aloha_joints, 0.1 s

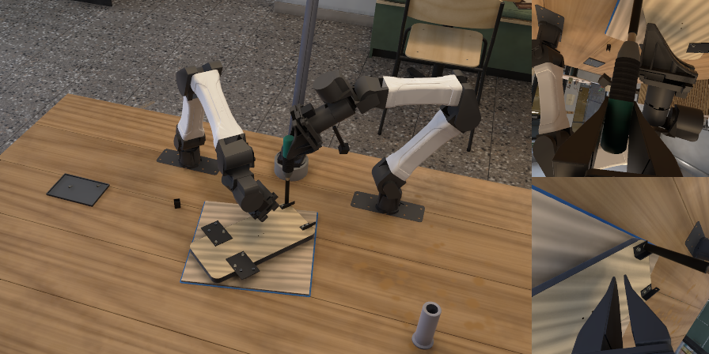R joints 44 22 97 57 56 -4, 237 -1 65, -35 45 -83, -65 52 55, 10. L joints 66 -38 127 34 90 0, 175 43 209, 34 -77 -54, 91 41 0, 30. Camera 1355 363 1150, -73 -24 -64, -32 95 1
[1.146, -0.671, 2.219, 0.592, 1.565, -0.001, 0.40, 0.763, 0.386, 1.687, 0.998, 0.976, -0.065, 0.14]

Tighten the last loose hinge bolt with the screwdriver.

[1.145, -0.671, 2.219, 0.592, 1.565, -0.001, 0.26, 0.763, 0.386, 1.687, 0.998, 0.976, -0.065, 0.14]
